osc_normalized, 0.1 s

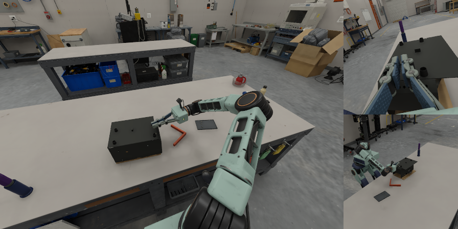R 506 30 194, -12 99 -12, 99 12 1, 5. Base. Camera 1 107 691, 72 -25 -65, -32 -95 0

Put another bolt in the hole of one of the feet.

[0.015, 0.015, 0.032, -0.139, -0.048, 0.034, 1.00, 0.000, 0.000, 0.000]
